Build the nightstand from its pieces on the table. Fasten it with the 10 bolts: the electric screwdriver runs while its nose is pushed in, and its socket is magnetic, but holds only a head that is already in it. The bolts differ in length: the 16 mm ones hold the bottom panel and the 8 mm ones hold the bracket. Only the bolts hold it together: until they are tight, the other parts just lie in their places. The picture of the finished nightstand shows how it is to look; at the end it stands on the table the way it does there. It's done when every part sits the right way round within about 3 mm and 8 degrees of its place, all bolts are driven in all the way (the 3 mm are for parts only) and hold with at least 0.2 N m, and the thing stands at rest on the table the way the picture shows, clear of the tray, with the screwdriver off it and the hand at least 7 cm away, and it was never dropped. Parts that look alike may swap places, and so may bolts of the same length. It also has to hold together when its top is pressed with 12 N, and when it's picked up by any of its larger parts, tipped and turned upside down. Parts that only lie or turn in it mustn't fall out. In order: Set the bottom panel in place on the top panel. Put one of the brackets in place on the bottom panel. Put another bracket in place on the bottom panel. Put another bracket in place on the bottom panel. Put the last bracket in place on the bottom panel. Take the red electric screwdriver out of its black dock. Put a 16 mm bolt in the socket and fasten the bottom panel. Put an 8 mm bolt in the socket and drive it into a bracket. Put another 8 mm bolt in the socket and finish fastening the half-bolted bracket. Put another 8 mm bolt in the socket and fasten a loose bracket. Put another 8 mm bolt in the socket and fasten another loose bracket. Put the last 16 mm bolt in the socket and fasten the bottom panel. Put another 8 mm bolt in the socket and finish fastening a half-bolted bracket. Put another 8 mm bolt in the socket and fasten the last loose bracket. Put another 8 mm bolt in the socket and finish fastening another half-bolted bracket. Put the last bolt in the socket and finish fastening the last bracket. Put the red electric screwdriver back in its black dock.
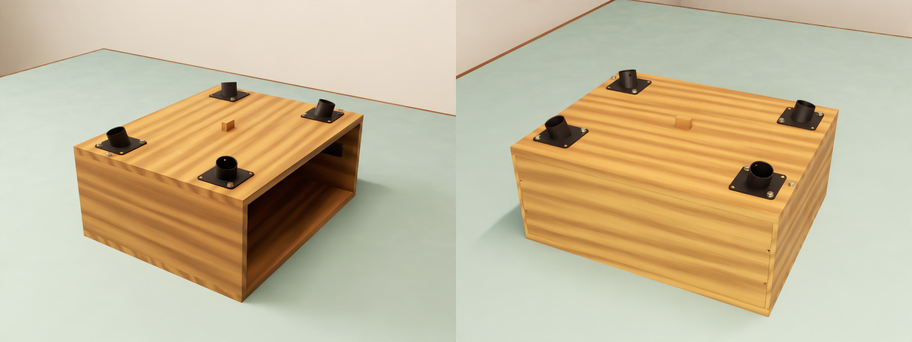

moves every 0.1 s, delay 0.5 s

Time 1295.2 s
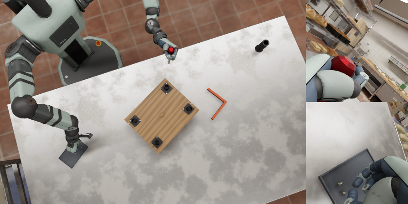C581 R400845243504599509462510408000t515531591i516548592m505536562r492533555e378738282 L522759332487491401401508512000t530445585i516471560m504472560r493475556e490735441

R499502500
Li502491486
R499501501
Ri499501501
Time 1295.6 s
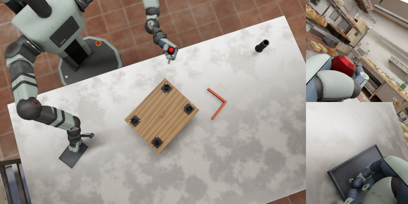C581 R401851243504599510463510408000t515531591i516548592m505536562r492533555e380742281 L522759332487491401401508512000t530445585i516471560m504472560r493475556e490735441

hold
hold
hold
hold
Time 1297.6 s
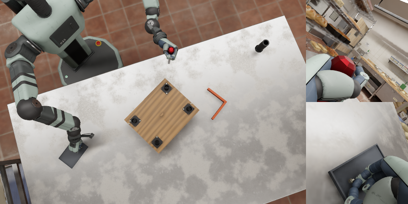C581 R401851242505599509463510408000t515534590i516545591m505536561r492533555e379742281 L522759332487491401401508512000t530445585i516471560m504472560r493475556e490735441

Rm500501499r500501498 Lm501490489
Rt500504498
hold
Rr499501499 Lr499490486
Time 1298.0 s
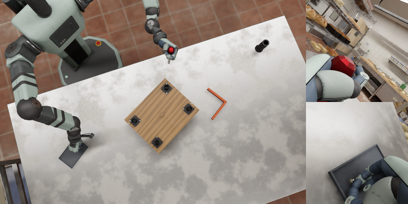C581 R401851242505599509463510408000t515534591i516544592m505536557r492533552e379742281 L522759332487491401401508512000t530445585i516471560m504472560r493475556e490735441

hold
hold
R499500501
R498499501 Lr499490487
R498496501 Lm500490489
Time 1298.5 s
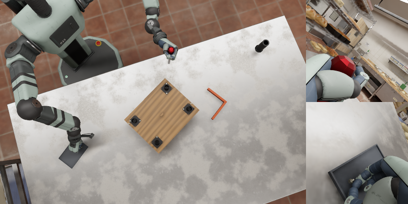C581 R401851242505599509463510408000t515534591i516544592m505537556r492534550e379742281 L522759332487491401401508512000t530445585i516471560m505472560r493475556e490735441

R498492501
R499488500500502500500
R498487500500504500500
R498489499500507501500 Lt499496498
R496491498500511501500
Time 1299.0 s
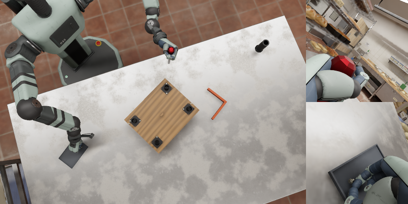C581 R401851243504599510463511408000t515534591i516544592m505537556r491535549e379742281 L522759332487491401401508512000t530445585i516471560m505472560r492475555e490735441

R496494498499515501500
R495497498499517501500
R495499497500518501500 Lm499490490
R494500497500519501500
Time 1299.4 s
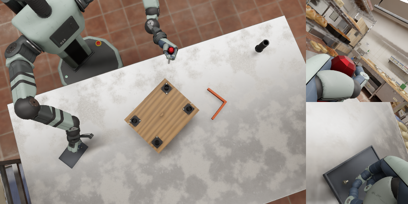C581 R400847243505599510460511409000t515534591i516544592m505537556r491535549e378739282 L522759332487491401401508512000t530445585i516471560m505472560r492475555e490735441

R494499497499519502500
R494499498499519502500
R494499498499519501500
R494500498500519501500
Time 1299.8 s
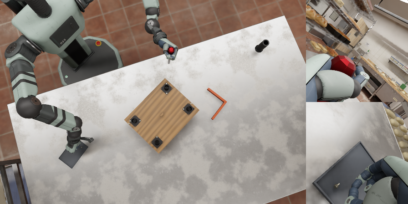C581 R399845241505600508442509419000t515534591i516544592m505537556r491535549e381740283 L522759332487491401401508512000t531445586i516471560m505472560r492475555e490735441

R494500497500518501500i501497498 Lm500490489
R494500497499518501500 Lr499490488
R494500497499519501500
R494499497500519501500
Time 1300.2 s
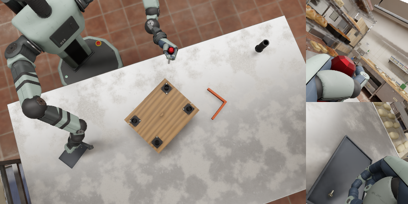C581 R397845240505600506422507438000t515534591i516544592m505537556r491535549e384744283 L522759332487491401401508512000t531445586i516471560m504472560r492475555e490735441

R494499497500519501500 Lt498496498m501490489
R494499498499519502500
R494499498499519502500e514520506
R494500498500519501500
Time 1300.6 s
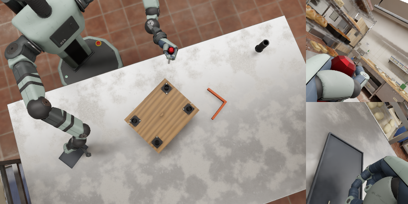C581 R395845238504600504408506462000t515534591i516544592m505537556r491535549e387749283 L522759332487491401401508512000t531445586i516471560m504472560r492475556e490735441

R494499497500518501500e513522506
R494499497499518501500
R494500498499518501500
R494502499500518501500
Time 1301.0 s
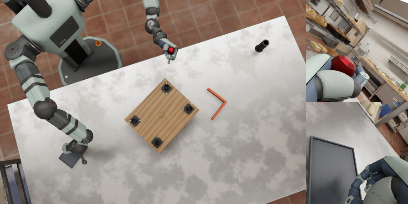C581 R393845237504600503401504486000t515534591i516544592m505537556r491535549e391756283 L522759332487491401401508512000t531445586i516471560m505472560r492475556e490735441

R495503499500516501500
R496506500500512501500
R496508500500509500500
R496509500499506500500 Lm500490489
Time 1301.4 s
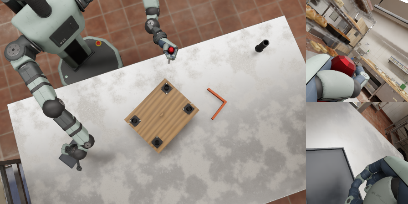C581 R391844235502600501402502518000t514534591i516544592m505537556r491535549e396764285 L522758332487491401401508512000t531445586i516471560m505472560r492475556e490735441

R497509501499503500500t501503498
R498508501
R498505501 Lr500490487
R498503501 Lt497496497
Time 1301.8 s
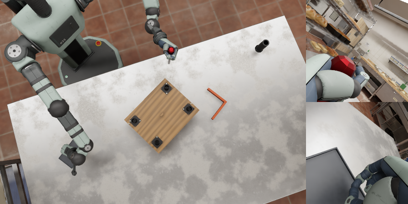C581 R389846234500600500408500540000t514534591i516544592m505537556r491535549e396775286 L522759332487491401401508512000t531445586i516471560m505472560r492475556e490735441

hold
Lm499490489
hold
hold
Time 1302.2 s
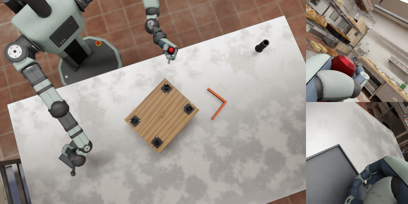C581 R389850234500600500411500545000t515534591i516544592m505537556r491535549e395779286 L522759332487491401401508512000t531445586i516471560m505472560r492475556e490735441

hold
hold
hold
Lm500490489
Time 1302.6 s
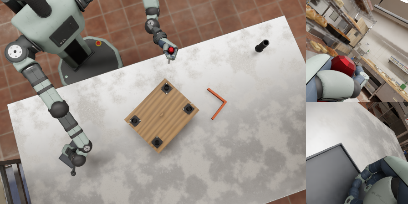C581 R389851234500600500411500545000t515534590i516544592m505537556r491535549e394780286 L522759332487491401401508512000t530445585i516471560m505472560r493475556e490735441

Lt498497499
hold
hold
Lm501490489r499490488
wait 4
Rt500502499
Rt500501500i500499500
Rt500499500i500501500 Lm500490489
Lt499496498r499490487
Rt500498500i500502500
Rt500497500i499504500m500500502r500499502
Rt500496500i499505500m500499504r500499504
Rm500500504r500499504
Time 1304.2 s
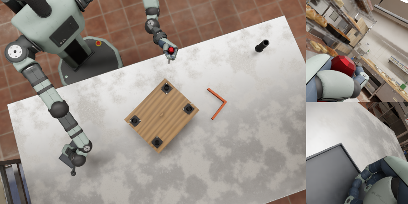C581 R389851234500600500411500545000t515534590i516544592m505537556r491535549e394780286 L522759332487491401401508512000t530445586i516471560m505472560r493475556e490735441

Rm500499503r500499504
Rm500500502 Lm499490489
Rm500500502
hold
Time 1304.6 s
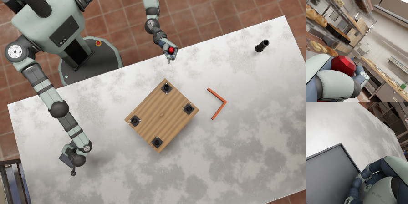C581 R389851234500600500411500545000t515532591i516546592m505537556r491535549e394780286 L522759332487491401401508512000t531445586i516471560m505472560r493475556e490735441

Rr500500501
Li501491486
Lm500490489
Lt498496497
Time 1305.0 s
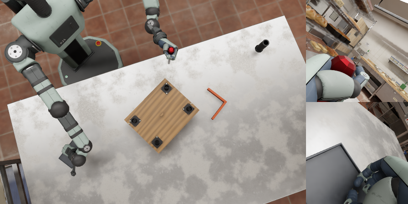C581 R389851234500600500411500545002t515529591i515550592m505536561r491533555e394780286 L522759332487491401401508512000t531445586i516471560m504472560r492475556e490735441

hold
hold
Lm501490489
hold
Li502491486
hold
hold
hold
Lt498497499
hold
Lm500490489
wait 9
Lm499490489
hold
hold
hold
Lm500490489
hold
hold
hold
hold
Lm501490489
hold
hold
Lt498496498
hold
hold
Lm500490489
hold
Lt498496497
hold
hold
hold
hold
Lt498497498
hold
hold
hold
Lt498497499
Lm499490489
hold
hold
Lm500490489
hold
hold
hold
hold
hold
hold
R499498502
R499496502t500502500i500498500 Lm501490489
R499491502t500502499i500497499r500500499
R499487501500498499500t500503498i500496498m500500498r500500498
R500484501500493498500t500503498m500500497r501500497
R499484502499487497500e501470497
R498488502497481496500t500502500i500499500m500500497r500500498e492454493 Lm500490489
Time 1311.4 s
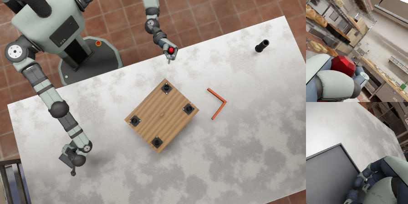C581 R389851234500600500411500545002t515529591i515550592m505537562r491533555e394780286 L522759332487491401401508512000t530445585i516471560m504472560r492475556e490735441

R500492502496476495500t500499502i500502502m500500502r500500503 Le500501498
R501496502495471494500t500498502m500500502e474452491
R500499502495468494500m500500502
R501497501494467493500m500500502
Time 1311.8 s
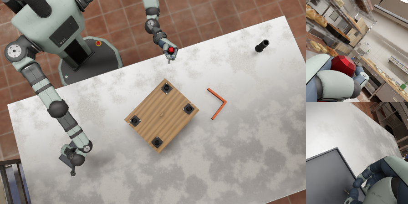C581 R389846234502600499408502539000t515532589i516547590m505537560r492533553e395774286 L522759332487491401401508512000t530445585i516471560m505472560r492475556e490735441

R500500501494466493500
R501500501495466492500
R501500500495466492500
R501500500495467493500
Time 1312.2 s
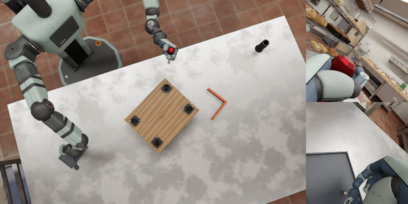C581 R390843234511599496401511501000t515532590i516548592m505537560r492533555e387754281 L522759332487491401401508512000t530445585i516471560m505472560r492475556e490736441

R500500500494467493500 Lt499496498
R500500500494467492500
R500499500495467492500 Lr500490486
R501499499495466493500 Lm499490489
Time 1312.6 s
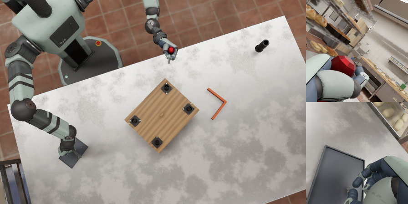C581 R391843234524597497414519452000t515531591i516548592m505537562r492533556e375740280 L522759332487491401401508512000t530445585i516471560m505472560r492475556e490736441

R501500499494466493500
R501500500494466492500
R501499500495466492500 Lm500490489
R502499499495466493500 Lr499490487
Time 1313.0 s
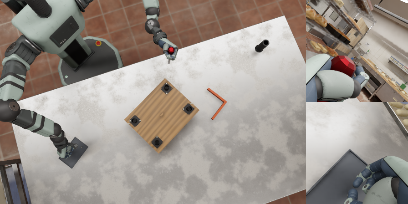C581 R392843234534594503450521416000t515531591i516548592m505537562r492533556e361736279 L522759332487491401401508512000t531445586i516471560m505472560r492475556e490736441

R502499499494466493500
R502500499495469493500
R502500500496472494500
R503499500497479495500
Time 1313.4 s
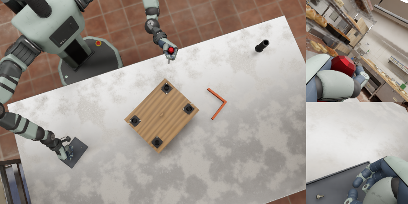C581 R393843234540591515499517401000t515531591i516548592m505537562r492533556e345737279 L522759332487491401401508512000t531445586i516471560m504472560r493475555e490736441

R502499500498487496500
R501499501499494498500
Lt498496497
Li502491487
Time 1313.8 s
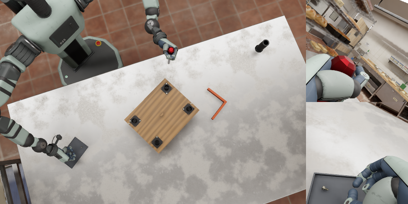C581 R394843234538588527545507411000t515531591i516548592m505537562r492533556e337744277 L522759332487491401401508512000t531445586i516471560m504472560r493475556e490736441

R500499501500500500500
Lm501490489
hold
hold
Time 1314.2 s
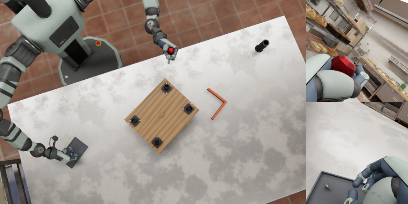C581 R395843234537587531560503420000t515531591i516548592m505537562r492533556e337748276 L521759332487491401401508512000t531445586i516471560m504472560r493475556e490736441

hold
Lt498497499
Lm500490489
hold
hold
hold
Lr499490488
hold
Li502491486
hold
Lm499490489
hold
hold
hold
Lm500490489
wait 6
Lm501490489
hold
hold
Li501491486
hold
hold
Lm500490489
Lt498496498
hold
hold
hold
Li502491486
hold
hold
hold
hold
Lm499490489r500490487
hold
hold
hold
Lr499490487
Lm500490489
hold
hold
hold
Lt498496497
Lm501490489
hold
R499498501
R498494501500498500500
R497490500500496500500
R496486497499493500500
R493485495499490500500
R489486492500487499500 Lt498497499
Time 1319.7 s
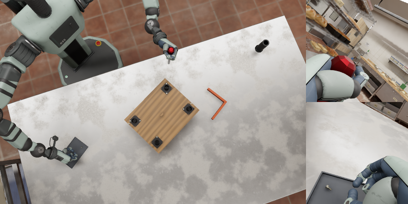C581 R395843234537587531560503420000t515531591i516548592m505537562r492533556e337748276 L522759332487491401401508512000t530445585i516471560m505472560r493475556e490736441

R486489491500485499500 Lm500490489
R486498490500484500500
R487505490500484500500
R488511492500486500500
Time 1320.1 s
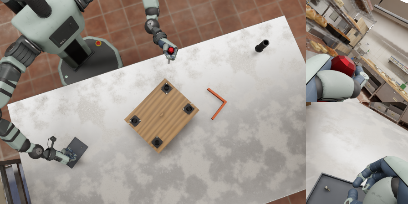C581 R394840233535588533565503424000t515531591i516548592m505537562r492533556e337747277 L521759332487491401401508512000t530445585i516471560m505472560r493475556e490736441

R491513495500489500500
R494512498500493500500
R497509499500496500500
R499504501
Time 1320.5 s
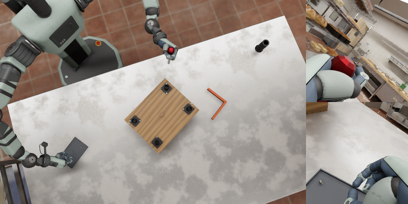C581 R389836229528588540580502439000t515531591i516548592m505537562r492533556e336751276 L521759332487491401401508512000t530445586i516471560m505472560r493475556e490736441

Lm499490489
hold
hold
hold
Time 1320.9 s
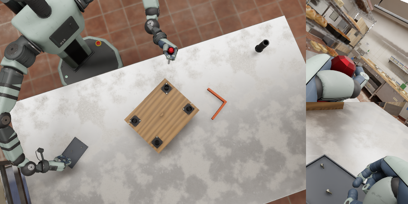C581 R385842226520587544589503454000t515531591i516548592m505537562r492533556e338764274 L521759332487492401401508512000t530445586i516471560m505472560r493475556e490735441

hold
Lm500490489
hold
Li502492485
hold
Lm501490489
Lr499490487
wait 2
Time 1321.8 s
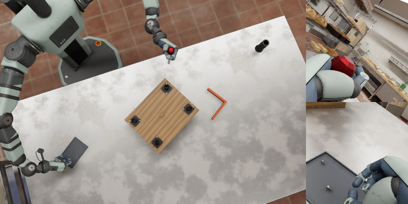C581 R385843226520587544589503455000t515531591i516548592m505537562r492533556e338766274 L521759332487491401401508512000t530445586i516471560m504472560r493475556e490736441

hold
Lt498496497
hold
hold
hold
Lt499497498
Lm500490489
Li502491486
hold
hold
hold
Lt498497499m499490489
hold
hold
hold
hold
hold
hold
Lt498496498m501490489
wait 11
Lm499490490
hold
Li501491486
R501501504500499499500
R502503508500498499500
R504507513500496500500
R508511518499494500500
R508513517499495500500 Lm501490489
R505511511500497500500
R501509506500498500500 Li502491486
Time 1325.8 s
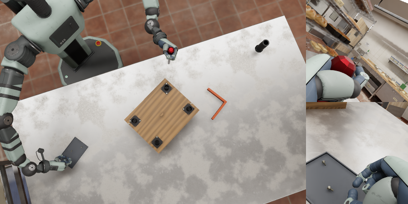C581 R385844227520587545590502456000t515531591i516548592m505537562r492533556e338766274 L521759332487491401401508512000t530445586i516471560m504472560r492475556e490736441

R500506503500499500500
R500503502
R500501502
Lt498495497
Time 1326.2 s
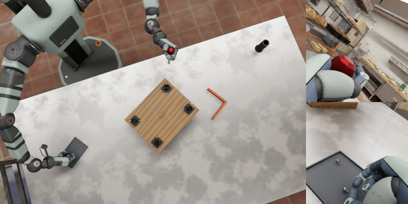C581 R388849233517588545592502462000t515531591i516548592m505537562r492533556e340766273 L522759332487491401401508512000t530445586i516471560m505472560r492475556e490736441

hold
Ri499500500
Lm500490489
hold
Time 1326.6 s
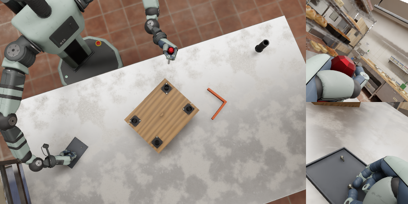C581 R388851234516587546593502463000t515531591i516548592m505537562r492533556e341769273 L521759332487491401401508512000t530445586i516471560m505472560r492475556e490736441

Lt498496498
hold
hold
Lr500490487
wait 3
Rt500501500i500499500
Rt500505500i501495500 Lr499490487
hold
Ri501495500
Rt500500499i500499499
Rt500502498i500497497m500500498r500500498 Lm499490489
Rm500500497
R500499501t500503498r500500497
Rm500500497 Lm500490489
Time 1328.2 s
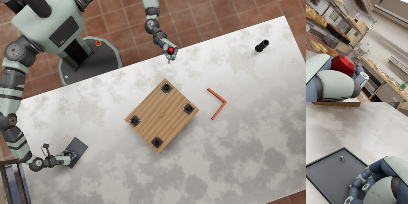C581 R388851234516587546593502463000t515534591i516545592m505537562r492533556e341769273 L521759332487491401401508512000t530445586i516471560m505472560r493475556e490736441

Rm500500497r500500498 Li502491487
Rr500500498
Rm500500498
Rr500501498
